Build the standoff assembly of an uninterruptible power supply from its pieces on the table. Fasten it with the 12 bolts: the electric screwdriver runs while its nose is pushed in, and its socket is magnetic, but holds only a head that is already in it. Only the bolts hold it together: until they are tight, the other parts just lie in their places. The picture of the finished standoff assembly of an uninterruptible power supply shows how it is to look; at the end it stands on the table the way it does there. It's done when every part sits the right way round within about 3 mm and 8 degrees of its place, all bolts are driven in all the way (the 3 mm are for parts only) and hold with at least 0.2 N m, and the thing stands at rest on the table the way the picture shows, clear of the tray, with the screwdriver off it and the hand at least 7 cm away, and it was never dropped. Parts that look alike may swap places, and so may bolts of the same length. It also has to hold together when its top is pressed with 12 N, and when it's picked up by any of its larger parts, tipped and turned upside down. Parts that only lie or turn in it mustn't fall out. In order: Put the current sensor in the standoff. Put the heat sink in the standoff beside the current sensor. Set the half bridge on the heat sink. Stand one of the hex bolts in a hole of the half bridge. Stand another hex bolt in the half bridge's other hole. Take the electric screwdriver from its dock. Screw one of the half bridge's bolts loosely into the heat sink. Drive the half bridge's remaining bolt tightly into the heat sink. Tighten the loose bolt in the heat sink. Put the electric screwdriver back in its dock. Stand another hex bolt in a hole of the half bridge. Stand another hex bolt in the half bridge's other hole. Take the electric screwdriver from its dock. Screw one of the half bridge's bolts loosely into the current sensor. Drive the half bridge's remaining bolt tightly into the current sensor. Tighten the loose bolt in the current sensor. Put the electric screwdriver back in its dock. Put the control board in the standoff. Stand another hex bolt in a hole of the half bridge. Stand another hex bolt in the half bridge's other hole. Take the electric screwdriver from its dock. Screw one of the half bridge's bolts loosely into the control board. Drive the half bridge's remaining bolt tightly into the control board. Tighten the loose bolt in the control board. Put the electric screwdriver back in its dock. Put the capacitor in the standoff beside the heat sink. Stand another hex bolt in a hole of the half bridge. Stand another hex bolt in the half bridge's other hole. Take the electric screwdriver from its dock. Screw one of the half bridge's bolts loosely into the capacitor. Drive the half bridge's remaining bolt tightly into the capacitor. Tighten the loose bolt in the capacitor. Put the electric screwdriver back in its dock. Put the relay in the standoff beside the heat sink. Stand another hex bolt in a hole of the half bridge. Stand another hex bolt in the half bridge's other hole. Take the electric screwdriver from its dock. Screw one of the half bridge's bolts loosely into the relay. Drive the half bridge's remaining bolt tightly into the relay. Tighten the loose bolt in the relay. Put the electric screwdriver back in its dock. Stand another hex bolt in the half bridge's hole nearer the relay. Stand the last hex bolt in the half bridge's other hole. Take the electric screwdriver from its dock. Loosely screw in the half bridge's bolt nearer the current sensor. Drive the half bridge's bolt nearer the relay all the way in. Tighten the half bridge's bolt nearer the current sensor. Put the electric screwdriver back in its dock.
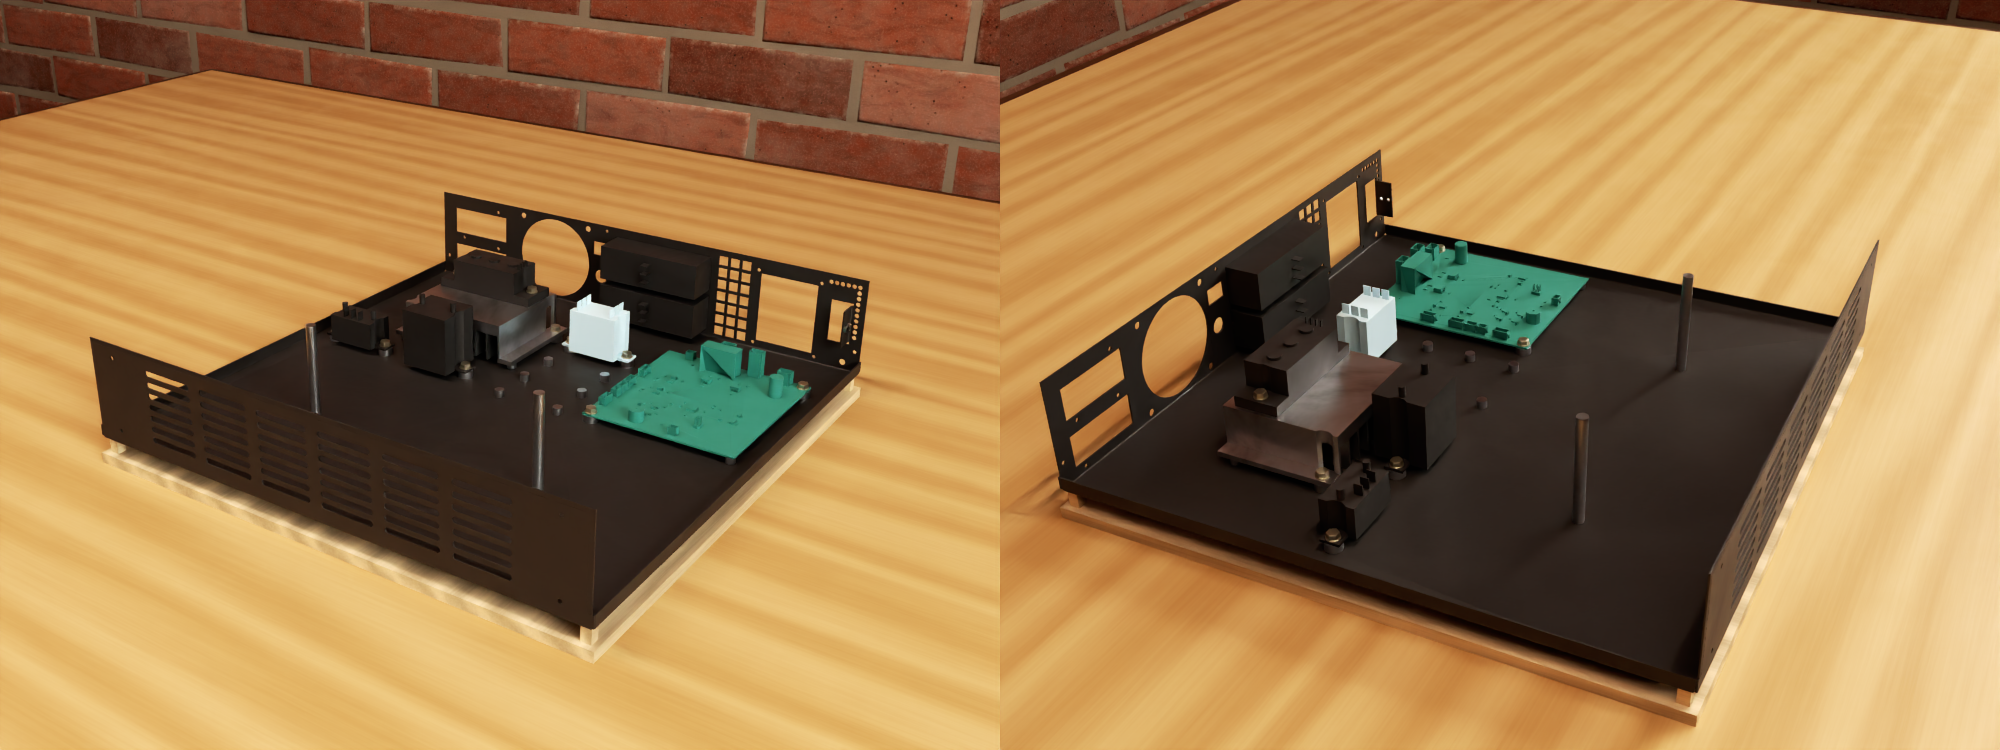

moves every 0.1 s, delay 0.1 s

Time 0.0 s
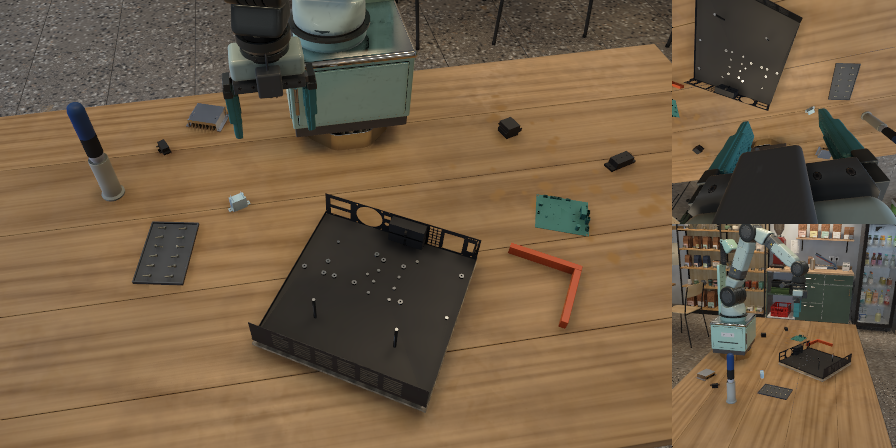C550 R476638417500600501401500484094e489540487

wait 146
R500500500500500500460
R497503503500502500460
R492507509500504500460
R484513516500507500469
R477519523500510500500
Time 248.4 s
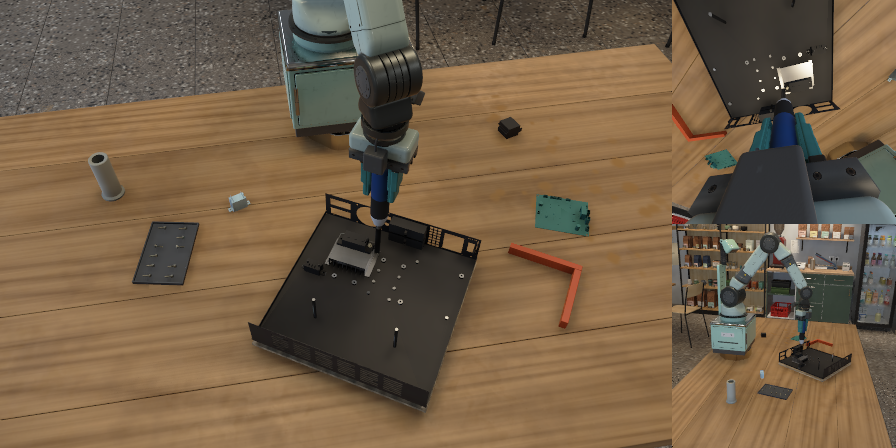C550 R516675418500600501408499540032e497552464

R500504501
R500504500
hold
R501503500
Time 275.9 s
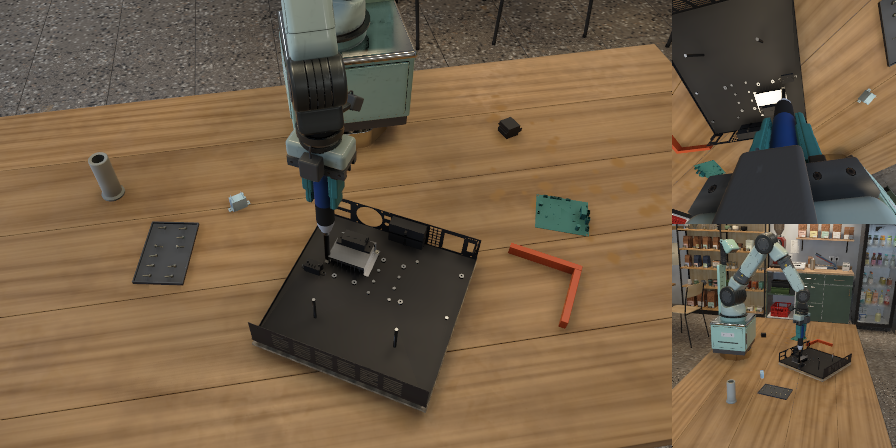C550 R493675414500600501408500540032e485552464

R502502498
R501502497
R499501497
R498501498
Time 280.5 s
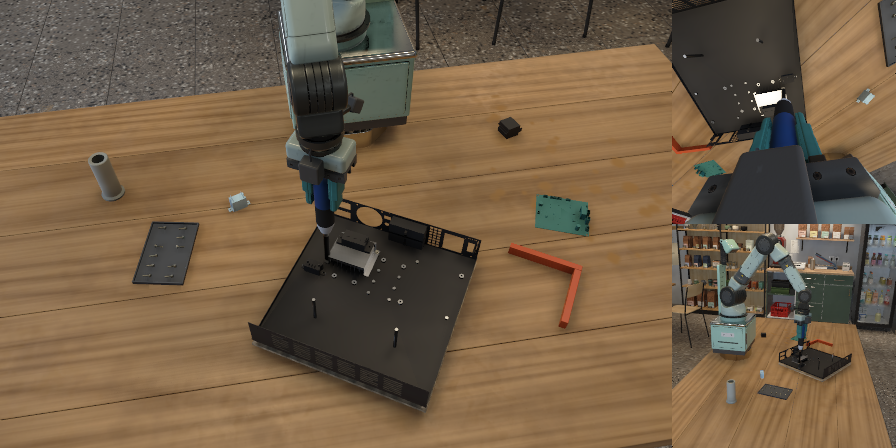C550 R493675413501600503408500539032e484553463

R499502503
R500501503
R502501503
R503501502
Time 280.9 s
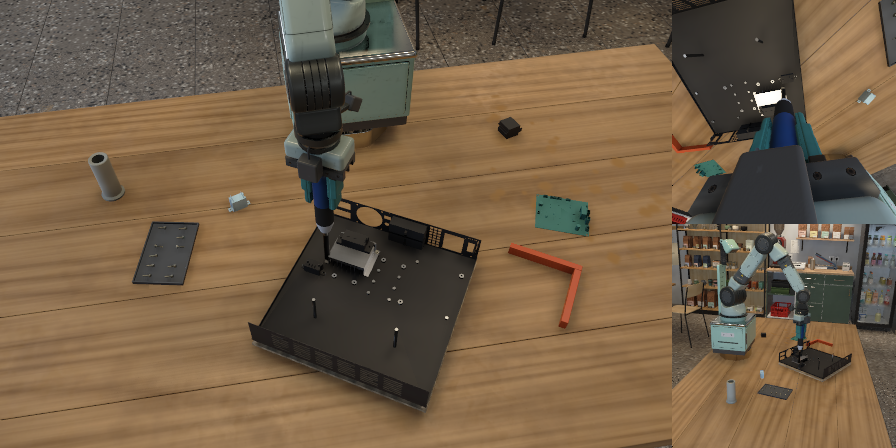C550 R492675414501600501408501540032e484552464

R503501501
R502502500
R500502499
R498501499
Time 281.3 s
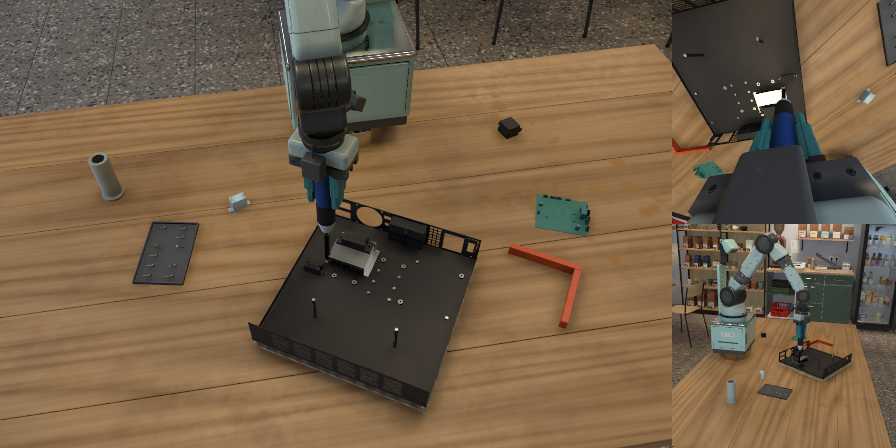C550 R493675414499600501408499540032e486552464

R499500499
hold
R500500500
hold
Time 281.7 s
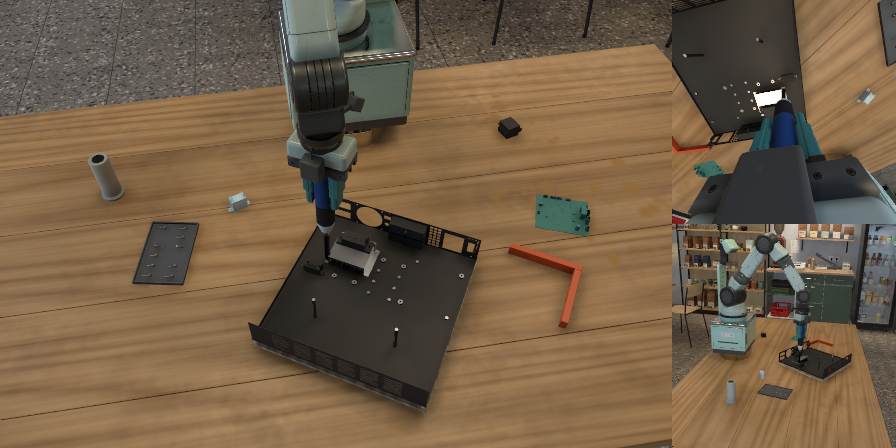C550 R493675414500600502408499540032e485552464

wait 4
R500501500
R500502500
R500503500
R499504500
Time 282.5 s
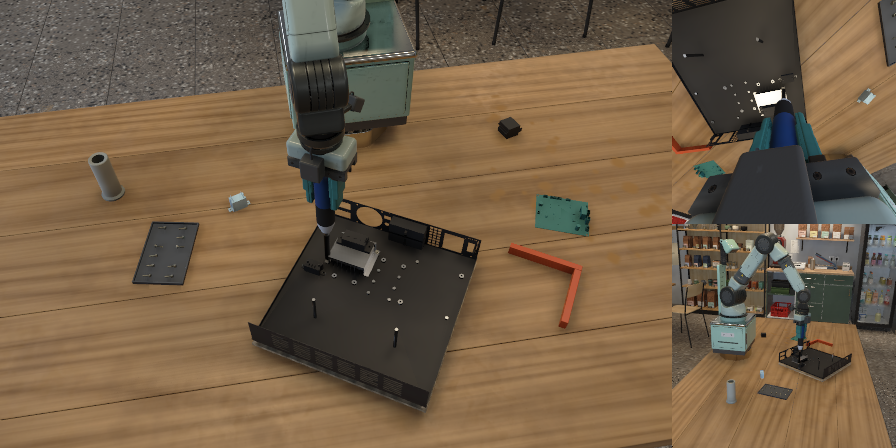C550 R493675414500600502408500540032e485552464

hold
R500503500
hold
hold
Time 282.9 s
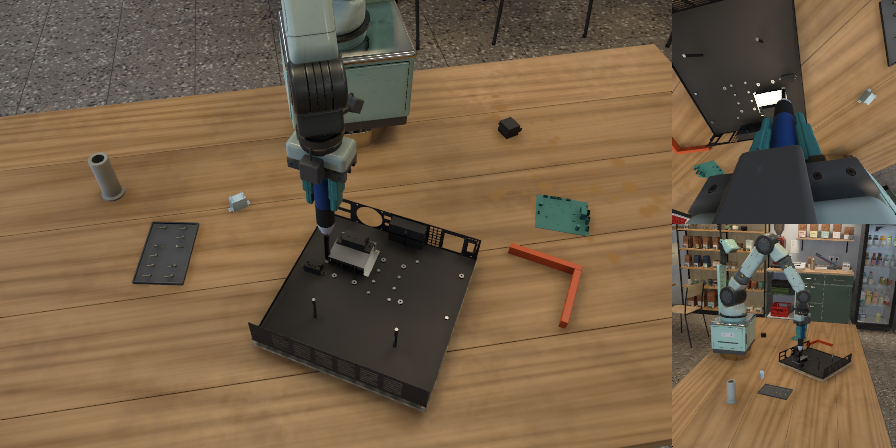C550 R493675414501600502408500540032e485553463

hold
hold
hold
hold
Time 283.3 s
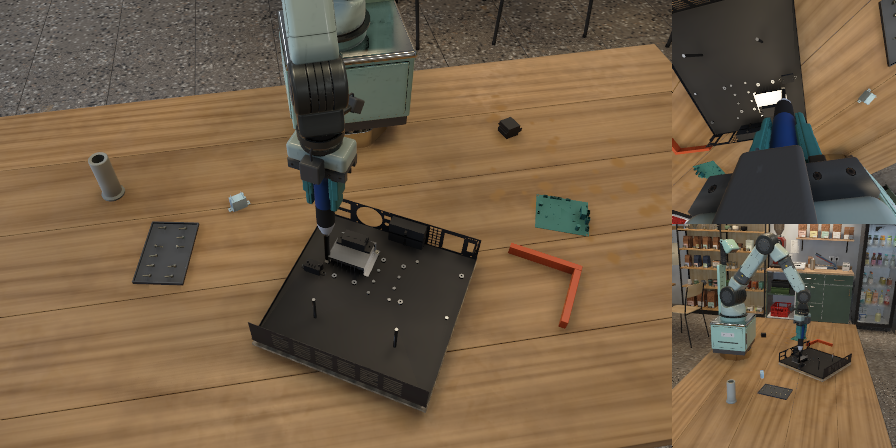C550 R493675414500600502408500540032e485553463

hold
R500501500
R500499500
R500499500
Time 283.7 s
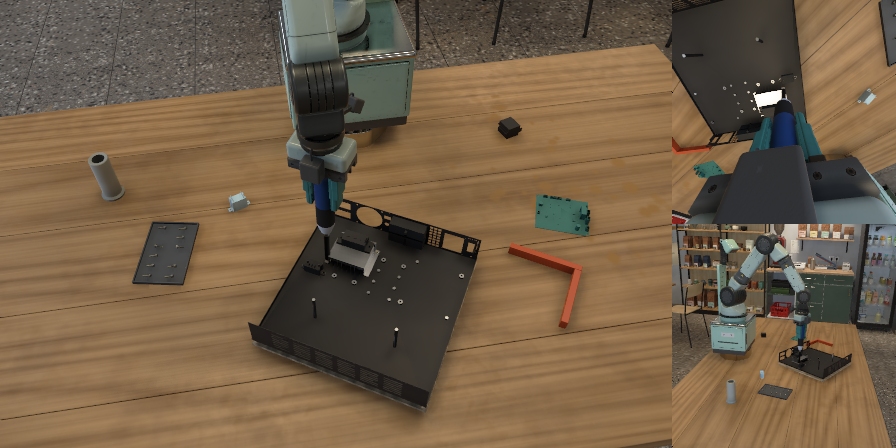C550 R493675414500600502408500540032e485553463

hold
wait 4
R500502500
R500505500
R500506500
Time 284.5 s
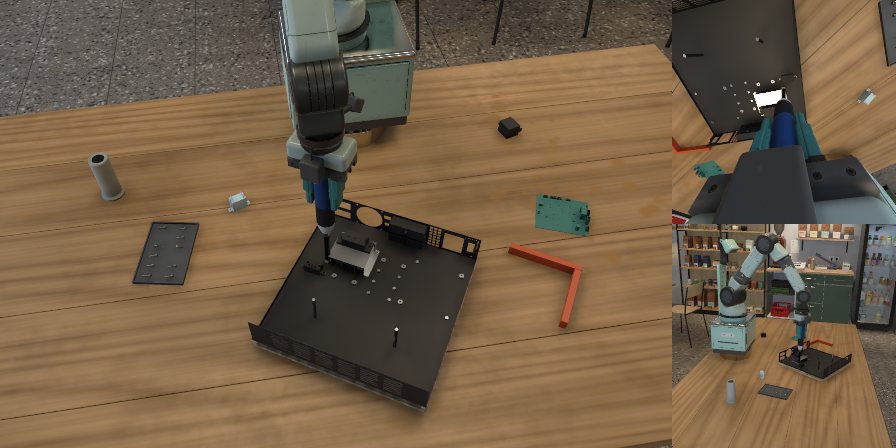C550 R493675414500600502408500540032e485553464

hold
hold
hold
hold
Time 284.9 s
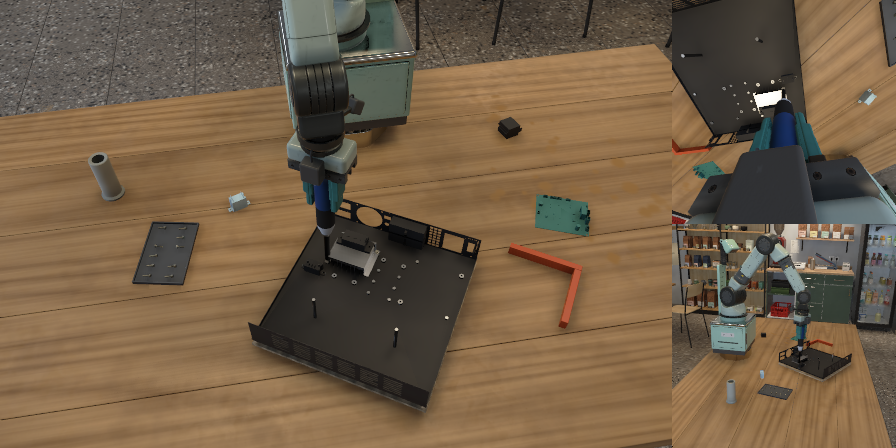C550 R493676414500600502408500540032e485553463

R500504500
hold
hold
hold
